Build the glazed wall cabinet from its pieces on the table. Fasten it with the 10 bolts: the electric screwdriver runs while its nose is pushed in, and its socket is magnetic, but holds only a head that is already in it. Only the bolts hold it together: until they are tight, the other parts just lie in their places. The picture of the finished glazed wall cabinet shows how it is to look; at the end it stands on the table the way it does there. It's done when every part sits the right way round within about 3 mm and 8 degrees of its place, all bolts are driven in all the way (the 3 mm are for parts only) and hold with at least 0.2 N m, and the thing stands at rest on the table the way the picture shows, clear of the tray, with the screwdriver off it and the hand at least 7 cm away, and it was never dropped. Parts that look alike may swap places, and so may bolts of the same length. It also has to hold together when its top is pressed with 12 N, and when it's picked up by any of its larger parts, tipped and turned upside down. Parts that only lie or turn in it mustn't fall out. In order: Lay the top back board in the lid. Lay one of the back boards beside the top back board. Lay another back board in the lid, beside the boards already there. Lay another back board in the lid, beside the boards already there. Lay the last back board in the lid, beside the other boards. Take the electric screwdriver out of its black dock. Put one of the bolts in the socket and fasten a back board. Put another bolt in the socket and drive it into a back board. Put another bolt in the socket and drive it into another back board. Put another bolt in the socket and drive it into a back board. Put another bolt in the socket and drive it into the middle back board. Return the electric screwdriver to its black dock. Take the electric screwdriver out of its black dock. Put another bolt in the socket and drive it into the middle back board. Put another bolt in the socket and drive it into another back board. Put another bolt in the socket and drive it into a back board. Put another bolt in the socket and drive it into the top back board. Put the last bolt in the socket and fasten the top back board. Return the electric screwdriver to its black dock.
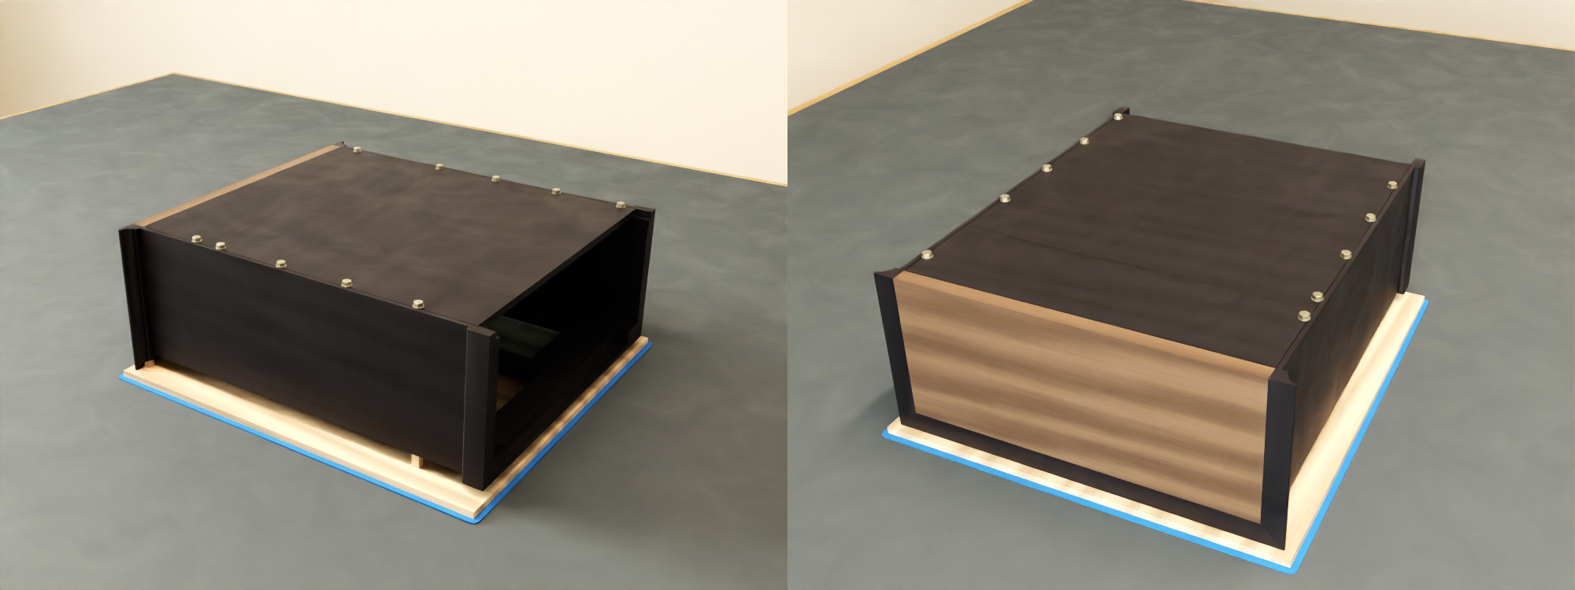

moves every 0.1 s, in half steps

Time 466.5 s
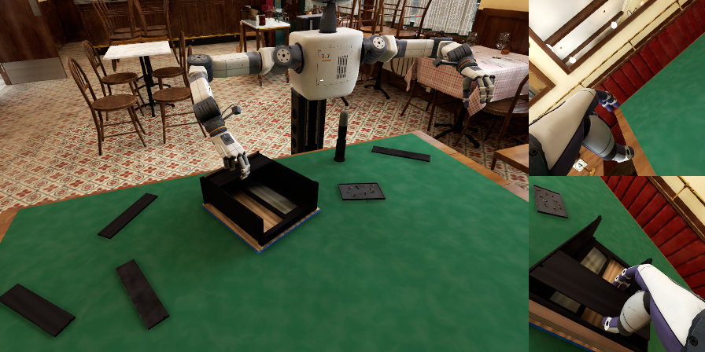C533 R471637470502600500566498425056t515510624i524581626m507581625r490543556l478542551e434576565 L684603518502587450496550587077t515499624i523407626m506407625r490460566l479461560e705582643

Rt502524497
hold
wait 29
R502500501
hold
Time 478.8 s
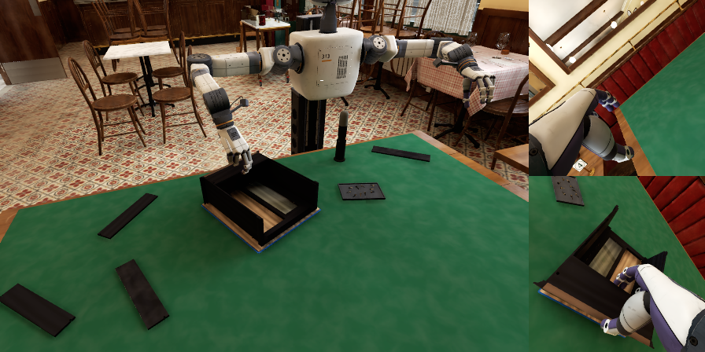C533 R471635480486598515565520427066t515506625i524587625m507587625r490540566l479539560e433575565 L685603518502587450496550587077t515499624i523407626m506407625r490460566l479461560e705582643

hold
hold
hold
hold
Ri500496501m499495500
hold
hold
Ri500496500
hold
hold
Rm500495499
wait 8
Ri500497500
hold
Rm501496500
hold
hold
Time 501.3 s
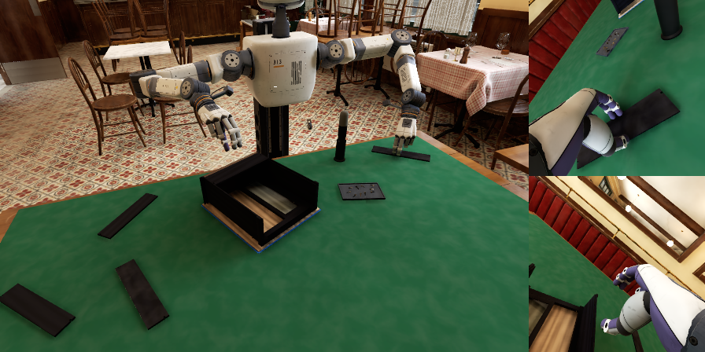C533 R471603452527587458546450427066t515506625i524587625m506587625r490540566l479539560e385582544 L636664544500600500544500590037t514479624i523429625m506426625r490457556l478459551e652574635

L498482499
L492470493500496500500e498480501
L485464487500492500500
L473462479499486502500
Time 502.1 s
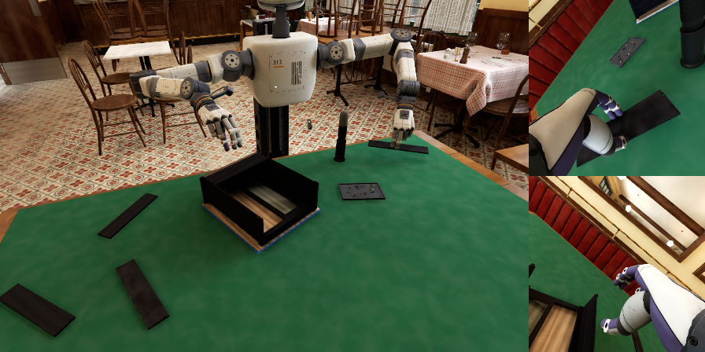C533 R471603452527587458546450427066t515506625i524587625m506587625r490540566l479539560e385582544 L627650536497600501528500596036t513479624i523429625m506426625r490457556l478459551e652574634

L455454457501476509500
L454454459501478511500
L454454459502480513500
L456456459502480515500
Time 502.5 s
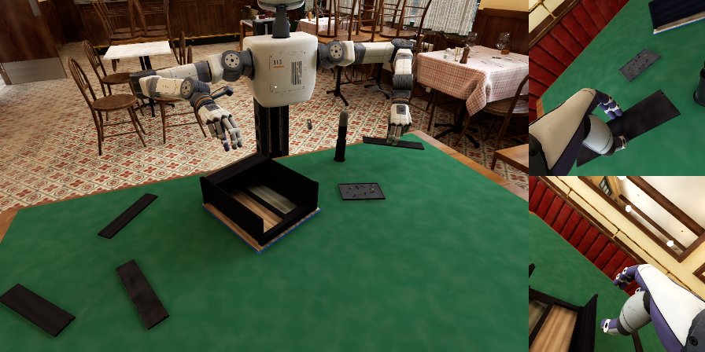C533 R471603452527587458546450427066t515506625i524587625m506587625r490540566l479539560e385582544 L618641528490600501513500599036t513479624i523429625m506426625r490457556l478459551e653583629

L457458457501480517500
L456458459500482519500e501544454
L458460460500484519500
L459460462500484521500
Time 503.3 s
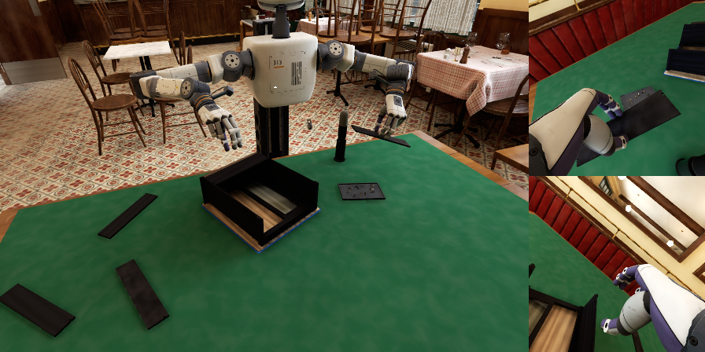C533 R471603452527587458546450427066t515506625i524587625m506587625r490540566l479539560e385583544 L601625513463593496490500600036t513479624i523429625m506426625r490457556l478459551e653599612

L464464468497490522500
L467466471497490524500
L469468472495492524500
L471470472495492524500
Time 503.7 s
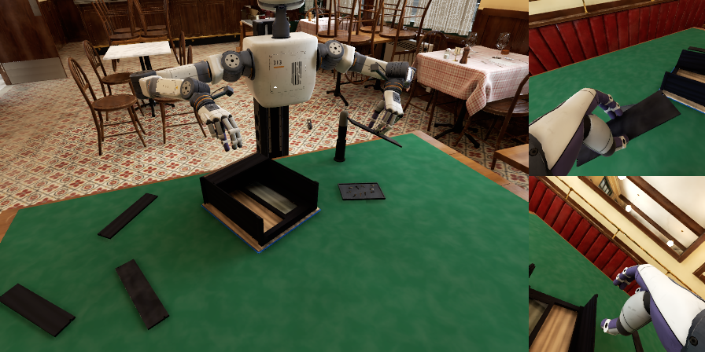C533 R471603452527587458546450427066t515506625i524587625m506587625r490540566l479539560e385583544 L593618506449586491483501599036t513479624i523429625m506426625r490457556l478459551e651603605

L471472472495492524500
L471472472494492525500
Rt500498500i500502500m500502500 L470474474494494525500
R511498504508500494500 L473478477494494525500
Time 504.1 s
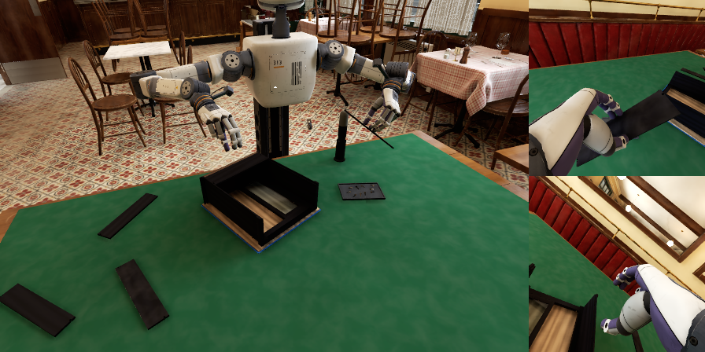C533 R471603452527587458546450427066t515506625i524587625m506587625r490540566l479539560e385583544 L587612501436576485478501598036t513479624i523429625m506426625r490457556l478459551e650607600

R531496507517498486500 L475478478494496525500
R545496512523498480500 L476476476494496525500
R550498513528496477500 L474476475494496525500
R552498514529496473500 L473478477492496525500
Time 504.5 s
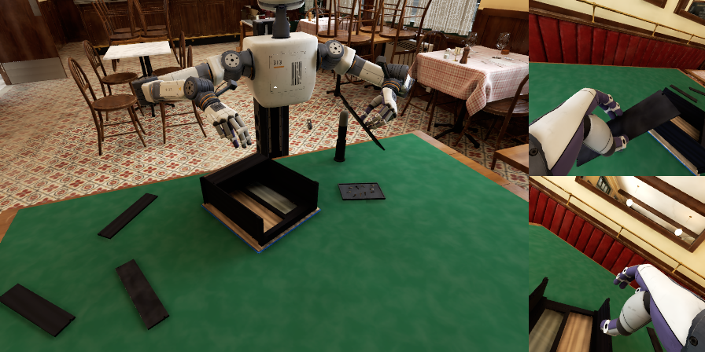C533 R479602455538588471542456421069t515505625i524589625m506589625r490540566l479539560e388588539 L581607496424563481475500597036t513479624i523430625m506426625r490457556l478459551e647611597

R552496514529498473500 L473478479493496523500
R554498514527498473500 L475478480493496523500
R555498513527498473500 L477476480492496525500
R555500513527498473500 L477478480492496525500
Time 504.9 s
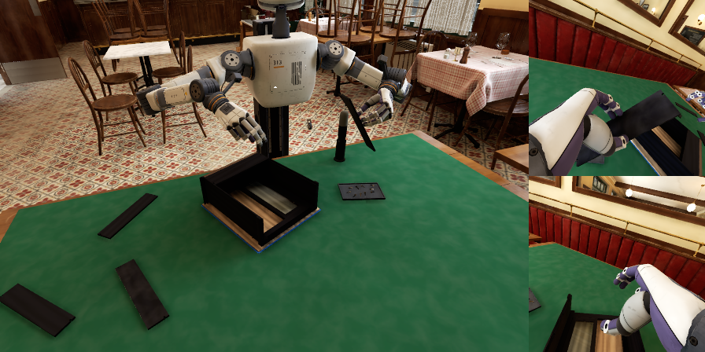C533 R491601458555583489536465413069t515505625i524589625m506589625r490540566l479539560e392595533 L576602491416548476473501596036t513479624i523430625m506426625r490457556l478459551e644616593

R552498514525498472500 L477480478492498525500
R552498516525496472500 L477482478492498525500
R552498516523496472500 L477484480494498525500
R552500514523498472500e522524484 L477482480492498525500
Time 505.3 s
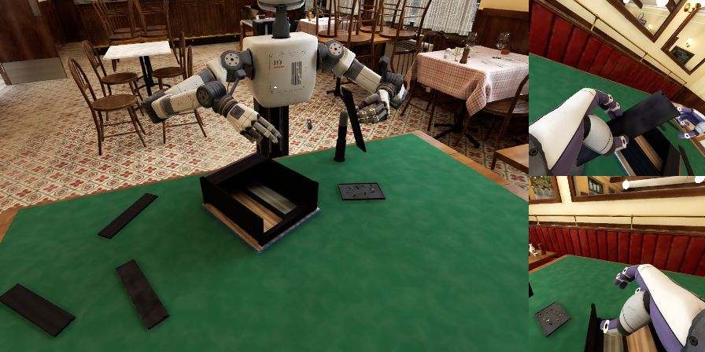C533 R502601462570572504532474409069t515505625i524589625m506589625r490540566l479539560e397601528 L571597487409532473471501596036t513479624i523430625m506426625r490457556l478459551e640622590

R554500514524498470500 L479482481492498525500
R554500514524498470500 L479482481492498525500
R556502515524498470500 L479482479492498525500
R556502515522498469500 L477482478492500525500
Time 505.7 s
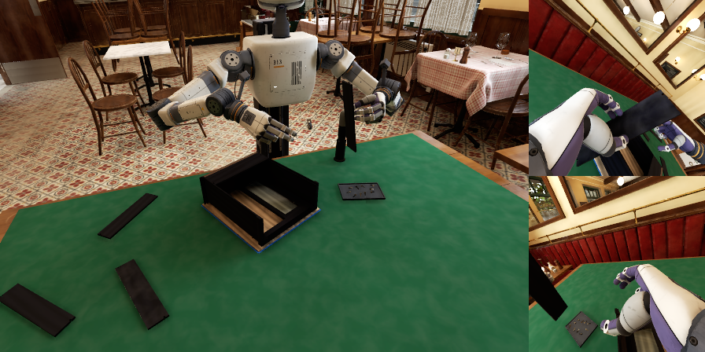C533 R513600465583554516529484406069t515505625i524589625m506589625r490540566l479539560e402607525 L566593483406514470470501595036t513479624i523430625m506426625r490457556l478459551e635627587

R558502516522498469500 L477486480492500525500
R556502515523498467500 L472490483494500519500
R555502517521498467500 L467494484496500511500
R554504516521498467500 L468496488
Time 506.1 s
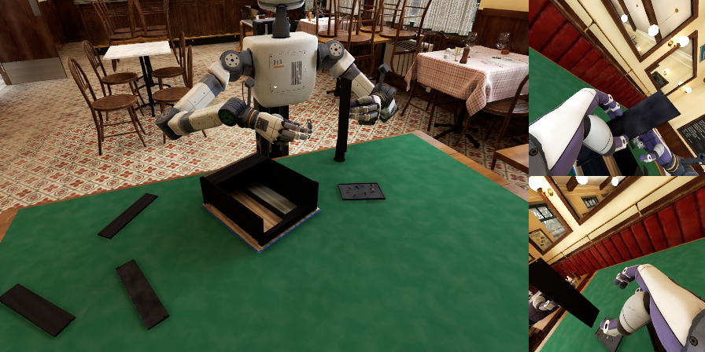C533 R525599469592531524528492404069t515505625i524589625m506589625r490540566l479539560e409616524 L561590479405501470470501595036t513479624i523430625m506426625r490457556l478459551e629633582

R554504516520498468500 L473496492
R555504517518500468500 L483498495
R557504519518500468500
R557502519513500477500
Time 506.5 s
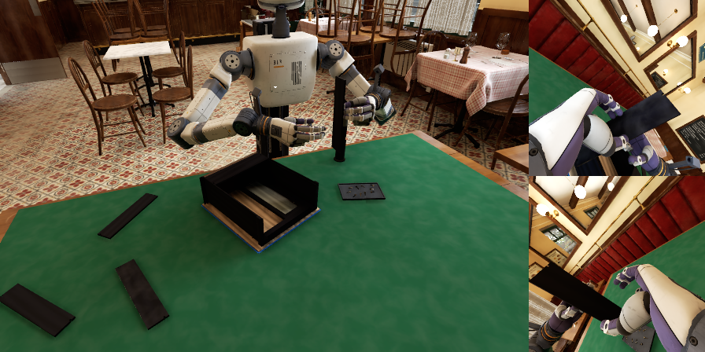C533 R536599472596507527527499404069t515505625i524589625m506589625r490540566l479539560e418627524 L557590478404500470470501596036t513479624i523430625m506426625r490457556l478459551e626634579

R557502518507500485500
R554500516502500494500
R544502513
R529500509
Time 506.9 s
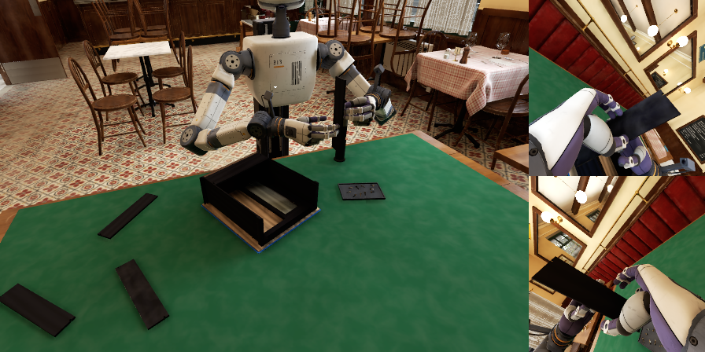C533 R547599476596500528528500404069t515505625i524589625m506589625r490540566l479539560e429634524 L557590478405500470470501595036t513479624i523430625m506426625r490457556l478459551e626634580

hold
hold
hold
hold
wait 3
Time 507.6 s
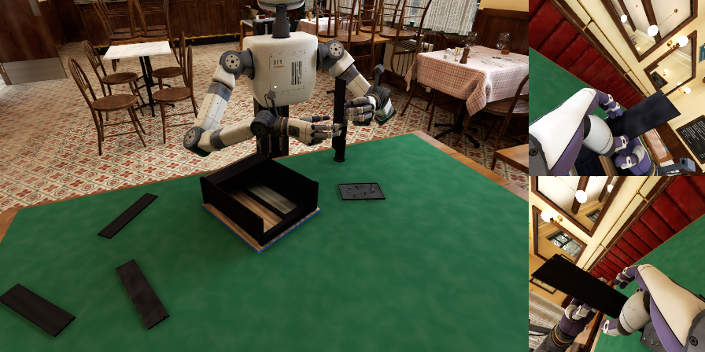C533 R548599476596500528528500404069t515505625i524589625m506589625r490540566l479539560e430635524 L557590478405500470470501595036t513479624i523430625m506426625r490457556l478459551e626634580

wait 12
R506500500498500499500
R515498498497500497500
R519498500495500496500
R521498500493500496500
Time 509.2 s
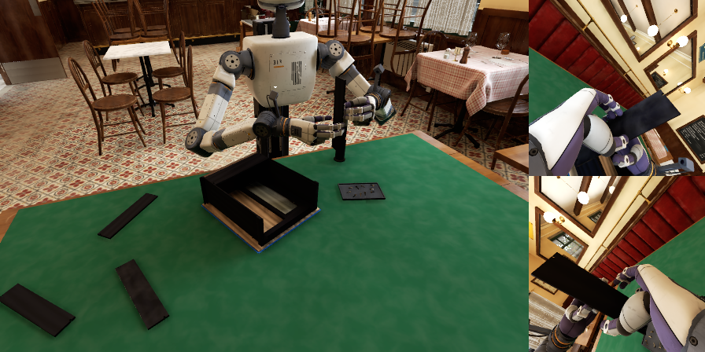C533 R551599476596499528528498404069t515505625i524589625m506589625r490540566l479539560e433636523 L557590478405500470470501595036t513479624i523430625m506426625r490457556l478459551e626634580

R515500500
hold
hold
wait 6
R499500498
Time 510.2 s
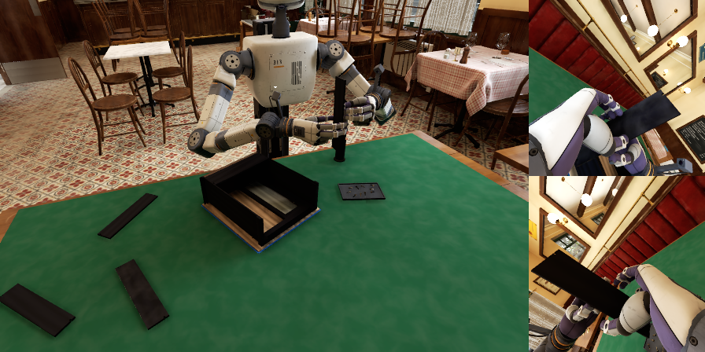C533 R552599476596499528527496404069t515505625i524589625m506589625r490540566l479539560e434637523 L557590478405500470470501595036t513479624i523430625m506426625r490457556l478459551e626634580

R499500498499500502500
hold
hold
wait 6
Rt500504500i500495500m500495500
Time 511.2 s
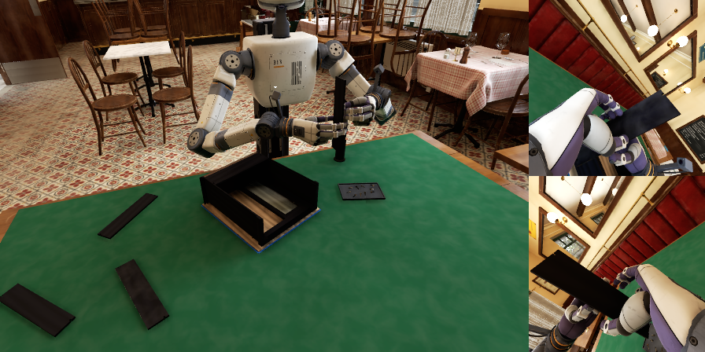C533 R552599476596500528528496404069t515505625i524589625m506589625r490540566l479539560e434636523 L557590478405500470470501595036t513479624i523430625m506426625r490457556l478459551e626634580

hold
Rt500504500i500495500m500495500
Rt500504500i500495500m500495500
Rt500504500i500495500m500495500
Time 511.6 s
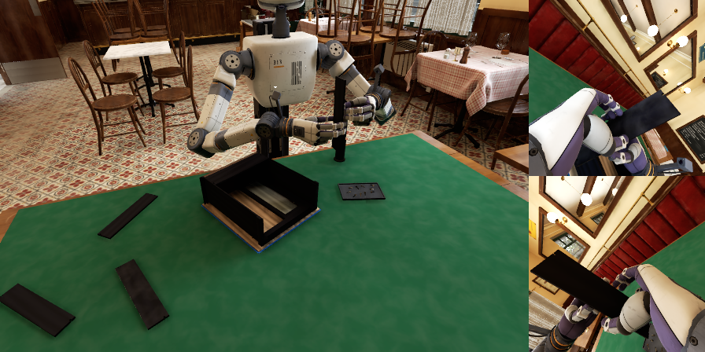C533 R552599476596500528527496404059t515509625i524582625m506583626r490540566l479539560e434636523 L557590478405500470470501595036t513479624i523430625m506426625r490457556l478459551e626634580

Rt500504500i500495500m500495500
Rt500504500i500495500m500495500
Rt500499500i500495500m500495500
Ri500498500m500494500
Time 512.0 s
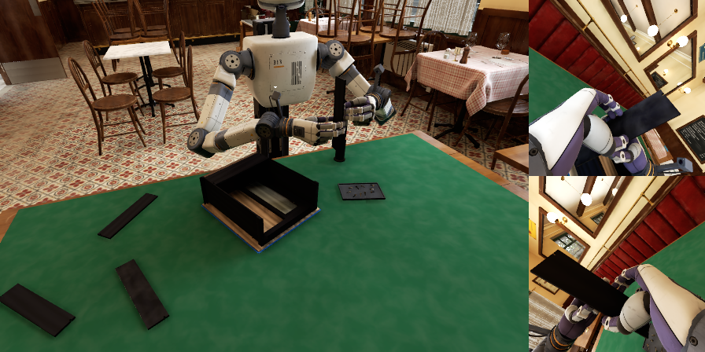C533 R552599476596500528527496404052t515511625i524577626m506577626r490540566l479539560e434636523 L557590478405500470470501595036t513479624i523430625m506427625r490457556l478459551e626634580

Rt500508500i500497500m500497499r500500499l500500499
Rt501518498i499494499m500495498r500500497l500500497
Rt501525496i499490498m500492497
Rt501523496m500490497r500500497l501500497
Rt501523496i499488498m499488497r500500497l501501498
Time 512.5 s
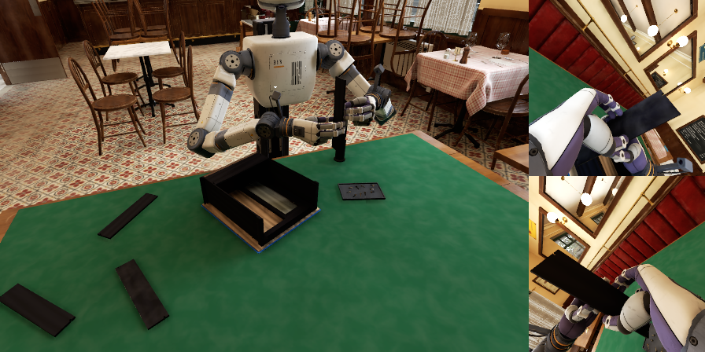C533 R552599476596500528528496404048t515514624i524576625m507577625r490540563l479539557e434636523 L557590478405500470470501595036t513479624i523430625m506426625r490457556l478459551e626634580

Rl501501498
Rr500500497l500500498
Rt502523496i499488498m500488497l500500498
Rr500501497l500500498
Rr500501497l500501498
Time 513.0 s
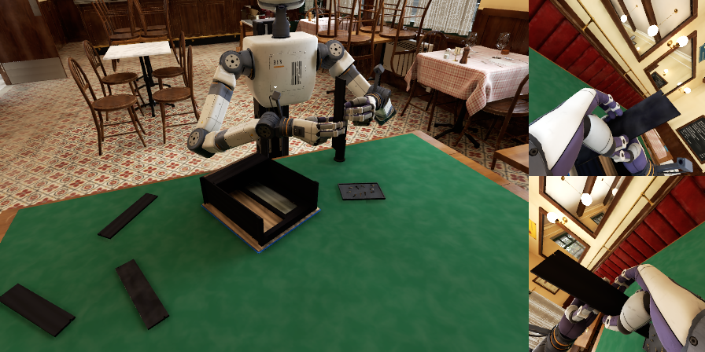C533 R552599476596500528528496404048t515514625i524576625m506576625r490540559l479540553e434636523 L557590478405500470470501595036t513479624i523430625m506426625r490457556l478459551e626634580

hold
Rr500501498l500501499
Lm500514495
Rr500501499l500501499 Lt504479494i499507498m500509497r500500501l500500501
Rr500502499 Lt502497499i500495500m500497499r500501504l501502503
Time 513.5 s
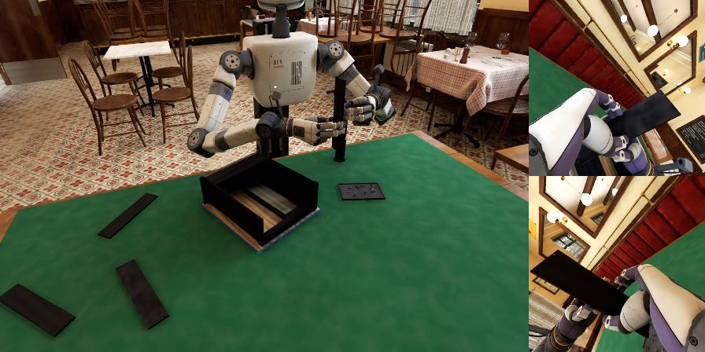C533 R552599476596500528528496404048t515514625i524576625m506576625r490542556l479541551e434636523 L557590478404500470470501595036t513479624i524429625m506426625r490457556l478459551e626634580

Lt502513500i500484500m500487500r500502508l501502505
Lt501518500i500482500m500485500r500502507l501502507
L500500500t501518500
Lt500508500i500495500r500500502
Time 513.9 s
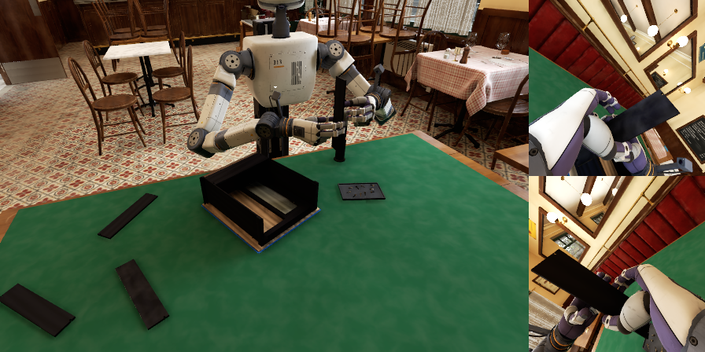C533 R552599476596500528527496404048t516513625i524576625m506576625r490543556l479542551e434636523 L557590478405500470470501595067t515494624i524412625m506412625r490460564l479461558e626634580

Lt500502500m500499500r500500502
Ll500500501
Lt500499500
hold
Rt500523496
hold
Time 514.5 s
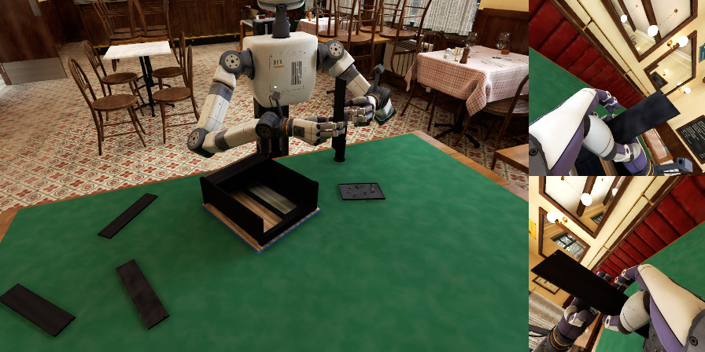C533 R552599476596500528528496404048t515513625i524576625m506576625r490543556l479542551e434636523 L557590478405500470470501595070t515496624i524411625m506411625r490460566l479461560e626634580

hold
Rt502523496
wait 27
Rt503523496
hold
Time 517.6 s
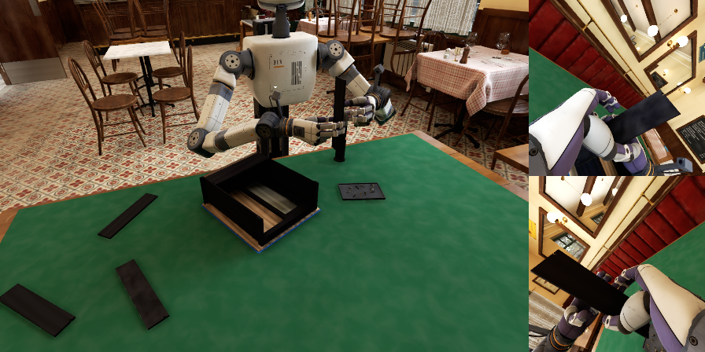C533 R552599476596500528528496404048t516513625i524576625m506576625r490543556l479542551e434636523 L557590478405500470470501595070t515495624i524411625m506411625r490460566l479461560e626634580

hold
Rt501523496
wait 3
R492500498 L506500502
R473500494 L525500508
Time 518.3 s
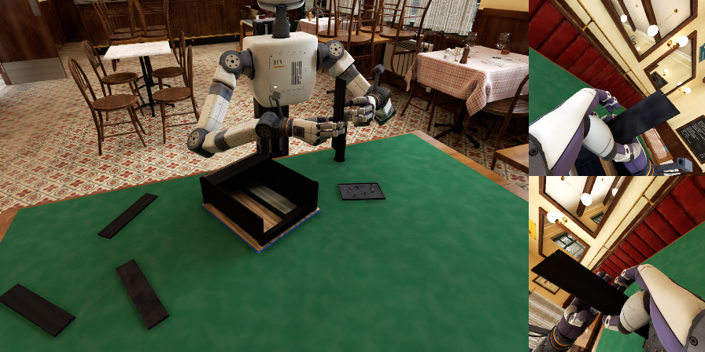C533 R552599476596500528528496404048t516513625i524576625m506576625r490543556l479542551e434636523 L557590478404500470470501596070t515495624i524411625m506411625r490460566l479461560e626634580

R453502490498498506500 L548502513
R443508487495496517500 L569500519501500498500
R444514485491492529500 L577500523500498492500
R446518486489490534500 L573502522501498482500
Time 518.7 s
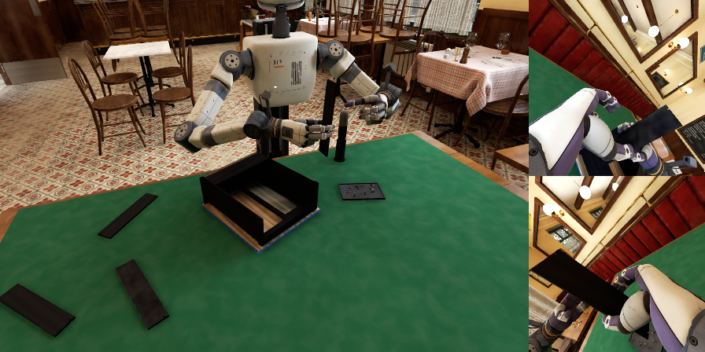C533 R542601473595511530530496405048t516513625i524576625m506576625r490543556l479542551e422627521 L569590481405502470470501595070t515495624i524411625m506411625r490460566l479461560e634629588

R448516484487490536500 L561504519502500471500
R448518486487490536500e460446494 L555504517502500465500
R447518488485490535500 L553506518502498461500
R449518491485490535500 L553506518500498460500
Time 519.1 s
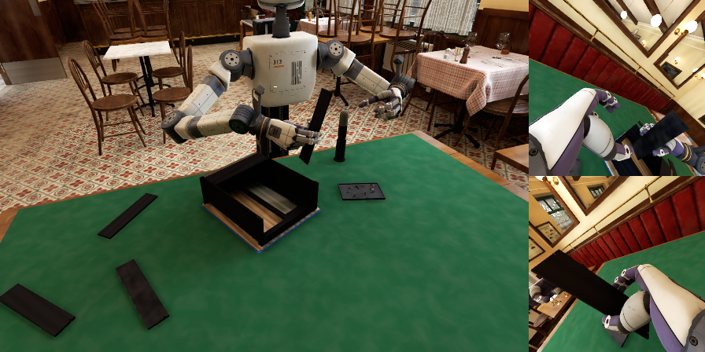C533 R531606471587536534538495408048t516513625i524576625m506576625r490543556l479542551e413616520 L581592485408524469470507595070t515495624i524411625m506411625r490460566l479461560e642620594

R449518491485490535500 L550506520500498460500
R447520488485490535500 L549506517499498462500
R448520486485490535500 L547506517500496460500
R448520486483492535500t500523495 L547506517500496460500
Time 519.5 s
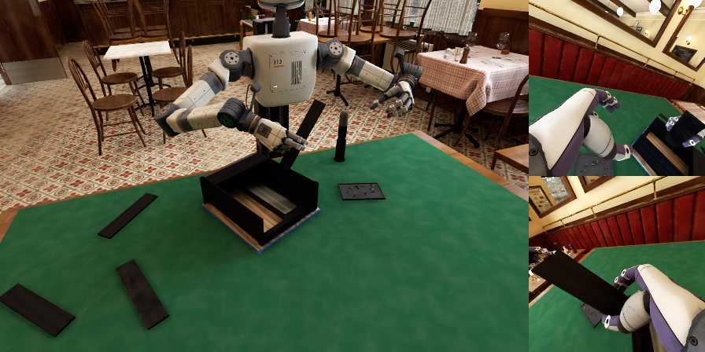C533 R520610469573559534545496411048t516513625i524576625m506576625r490543556l479542551e409609520 L592594489418547467471515594070t515495624i524411625m506411625r490460566l479461560e647612599

R448520486483492535500m499489497 L547504517499498462500
R450520487481490534500 L547506518497498461500
R452520487481490534500 L549508519497496461500
R449520489481490534500t502523496 L550510520497496461500
